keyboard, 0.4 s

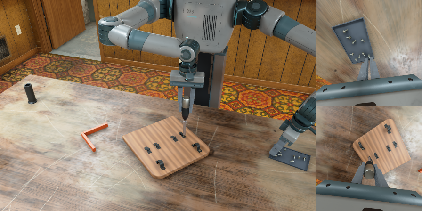R 104 681 958, 0 100 0, -99 0 15, 32. L 470 831 856, -24 95 19, -62 0 -78, 7. Base. Camera 857, -1 57 82, 100 1 0

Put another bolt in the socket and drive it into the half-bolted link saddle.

R> a1 w1 x10 L> f6
